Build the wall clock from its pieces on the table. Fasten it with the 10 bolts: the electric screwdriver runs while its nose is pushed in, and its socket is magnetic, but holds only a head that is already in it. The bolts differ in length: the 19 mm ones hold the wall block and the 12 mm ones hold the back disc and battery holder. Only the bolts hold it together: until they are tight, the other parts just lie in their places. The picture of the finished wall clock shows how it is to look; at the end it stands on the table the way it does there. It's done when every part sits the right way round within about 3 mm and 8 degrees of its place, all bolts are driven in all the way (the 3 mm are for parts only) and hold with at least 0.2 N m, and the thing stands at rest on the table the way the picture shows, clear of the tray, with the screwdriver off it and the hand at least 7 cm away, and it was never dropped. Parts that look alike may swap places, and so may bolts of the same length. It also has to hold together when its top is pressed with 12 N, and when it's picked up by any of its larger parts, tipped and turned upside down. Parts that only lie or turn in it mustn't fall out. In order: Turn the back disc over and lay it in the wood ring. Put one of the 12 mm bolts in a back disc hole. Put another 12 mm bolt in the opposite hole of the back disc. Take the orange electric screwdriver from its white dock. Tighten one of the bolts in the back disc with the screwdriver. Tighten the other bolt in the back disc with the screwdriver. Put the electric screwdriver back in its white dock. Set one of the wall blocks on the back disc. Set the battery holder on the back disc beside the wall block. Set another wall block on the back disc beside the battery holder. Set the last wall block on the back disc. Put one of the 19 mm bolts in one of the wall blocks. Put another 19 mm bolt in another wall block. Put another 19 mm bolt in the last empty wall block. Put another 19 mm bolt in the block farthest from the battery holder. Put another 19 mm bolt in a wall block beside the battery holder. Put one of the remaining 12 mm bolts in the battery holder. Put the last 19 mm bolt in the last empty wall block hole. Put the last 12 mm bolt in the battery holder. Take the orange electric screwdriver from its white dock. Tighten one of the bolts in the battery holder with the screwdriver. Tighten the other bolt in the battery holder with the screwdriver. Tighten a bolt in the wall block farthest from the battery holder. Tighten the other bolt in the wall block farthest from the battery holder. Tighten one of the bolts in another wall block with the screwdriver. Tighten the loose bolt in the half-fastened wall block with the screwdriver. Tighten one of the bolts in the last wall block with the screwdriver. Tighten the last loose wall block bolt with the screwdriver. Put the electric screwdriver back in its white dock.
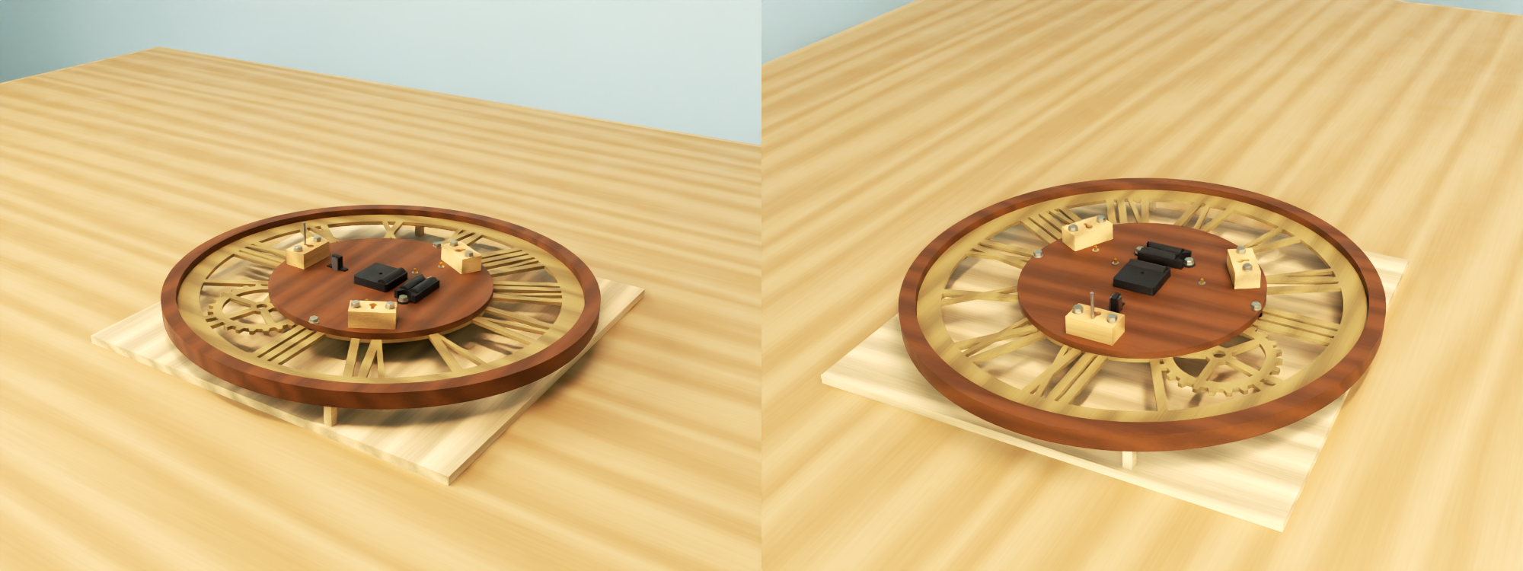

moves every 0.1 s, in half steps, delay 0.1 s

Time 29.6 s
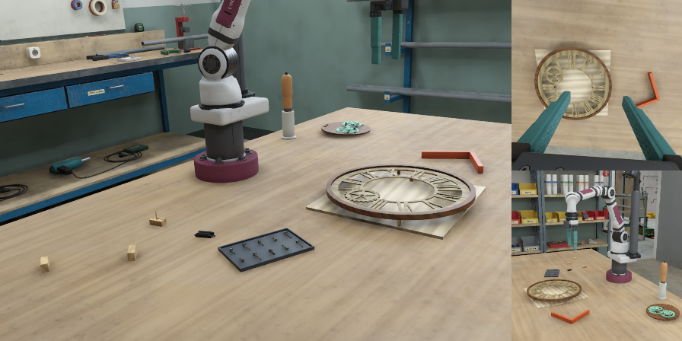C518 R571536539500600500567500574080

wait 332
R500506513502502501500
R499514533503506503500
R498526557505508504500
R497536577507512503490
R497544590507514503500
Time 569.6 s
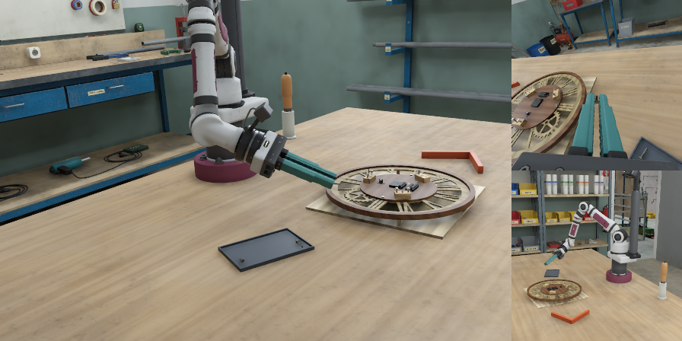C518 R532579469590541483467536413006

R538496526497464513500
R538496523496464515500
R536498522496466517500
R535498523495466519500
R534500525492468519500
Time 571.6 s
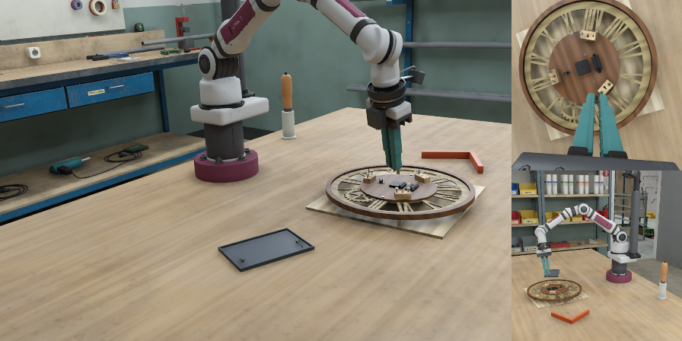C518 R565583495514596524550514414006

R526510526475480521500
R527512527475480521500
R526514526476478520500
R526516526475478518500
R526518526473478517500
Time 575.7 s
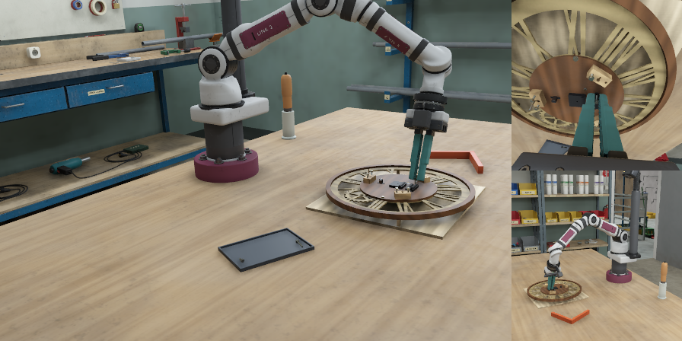C518 R580596509477593471579500439006

hold
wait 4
R500504500
R500506500
R500506500
R500506500
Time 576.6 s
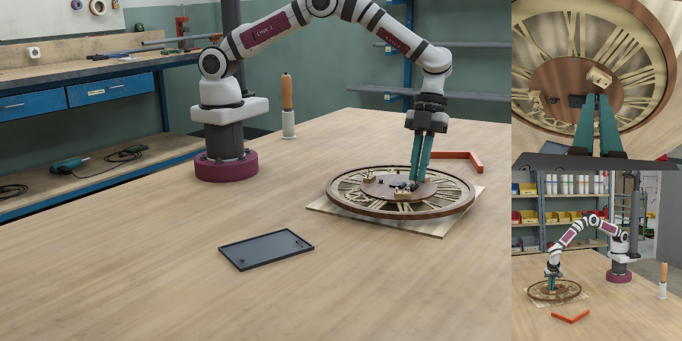C518 R581597509477593471579500439006

R500508500
R500508500
hold
hold
hold
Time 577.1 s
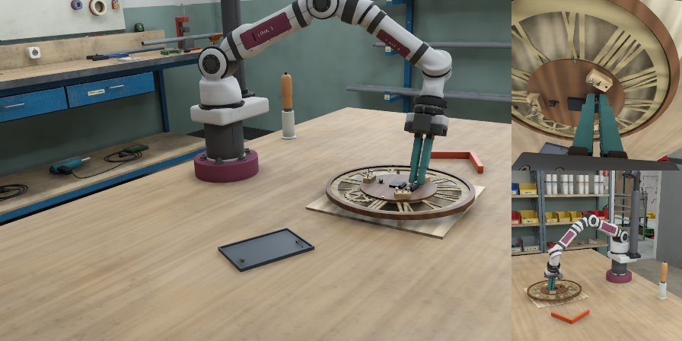C518 R581598509477593471579500439006

hold
R500502500500500500515
R500502500500500500504
hold
R500500500
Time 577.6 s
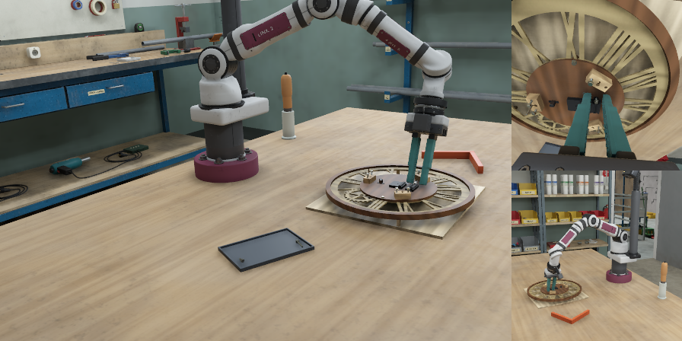C518 R581599509477593470579500439019

hold
hold
hold
hold
hold
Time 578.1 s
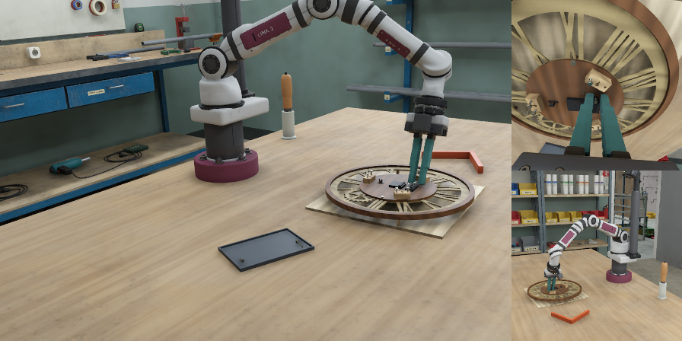C518 R581599509477593471579500439010

hold
hold
hold
hold
hold
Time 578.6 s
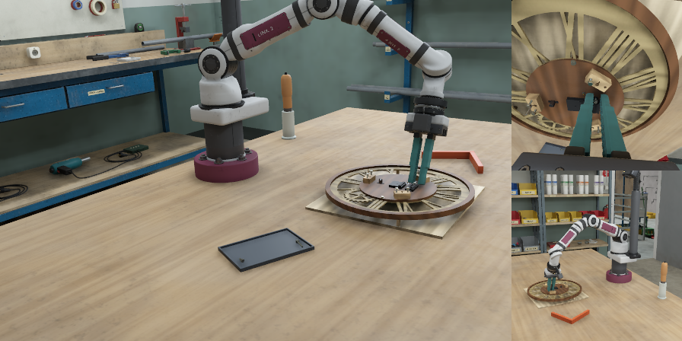C518 R581599509477593471579500439010

hold
hold
hold
hold
hold
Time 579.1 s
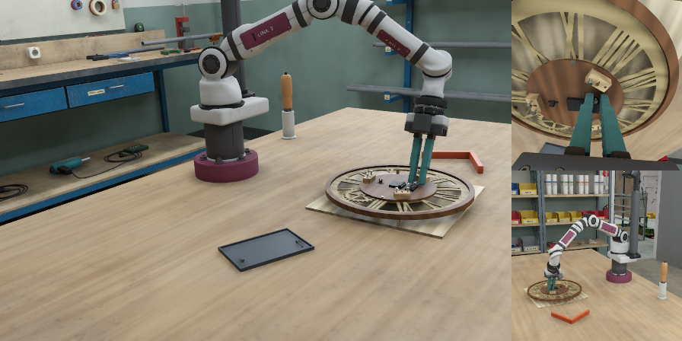C518 R581599509477593471579500439010

hold
hold
hold
hold
hold
hold
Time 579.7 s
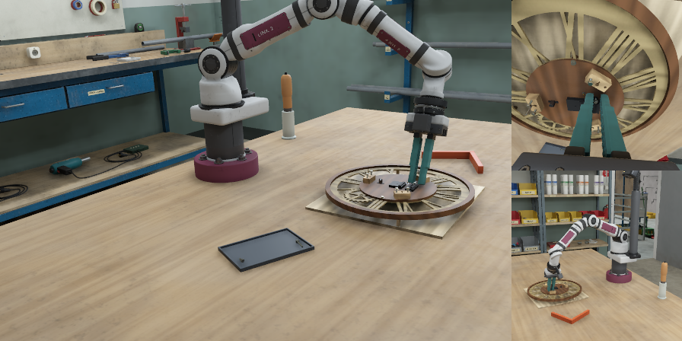C518 R581599509477593471579500439010

hold
hold
hold
hold
hold
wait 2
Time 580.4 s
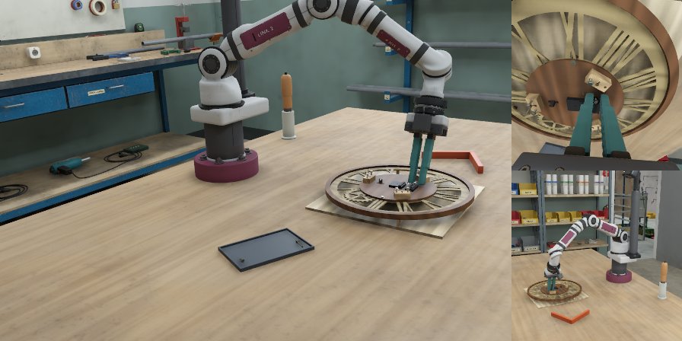C518 R581599509477593471579500439010

hold
hold
hold
hold
hold
hold
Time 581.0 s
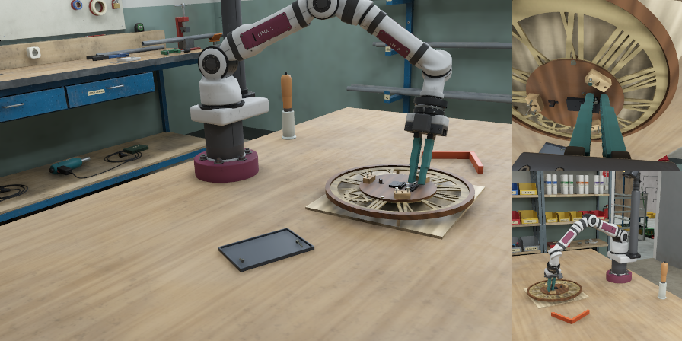C518 R581599509477593471579500439010

hold
hold
hold
hold
hold
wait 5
